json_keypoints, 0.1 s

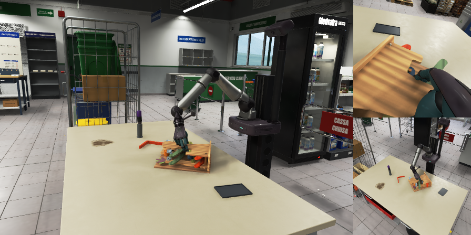R 587 139 74, -34 11 -94, 53 84 -9, 64, tips 13 6 124, 22 91 125, 6 79 125, -10 43 55, -21 42 51. Base. Camera 1201 1401 573, -38 -90 -22, -92 39 3
{"arm": {"points": [627.5, 125.8, 186.7, 565.0, 103.4, 78.3, 609.3, 174.4, 70.6], "thumb": [13.0, 6.0, 124.2], "index": [22.5, 91.2, 125.2], "middle": [6.1, 78.9, 125.4], "ring": [-10.1, 43.5, 55.3], "little": [-21.3, 41.7, 51.2]}, "base": [0.0, 0.0, 0.000]}

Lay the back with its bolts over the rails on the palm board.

{"arm": {"points": [626.7, 126.3, 185.2, 568.7, 109.0, 75.9, 604.6, 167.8, 69.5], "thumb": [15.1, 28.0, 122.7], "index": [23.0, 84.3, 126.4], "middle": [5.8, 69.0, 123.5], "ring": [-10.1, 43.6, 55.5], "little": [-21.1, 40.9, 51.5]}, "base": [-0.1, 0.0, 0.000]}
